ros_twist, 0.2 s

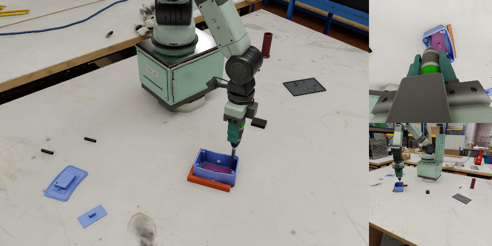R 405 -128 168, 0 0 -100, 40 -92 0, 35. Camera 875 -688 816, -59 48 -65, 63 78 0

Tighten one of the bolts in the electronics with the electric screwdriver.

twist: {linear: {x: -0.007, y: 0.010, z: -0.021}, angular: {x: 0.00, y: 0.00, z: 0.00}}
gripper: {position: 0.000}
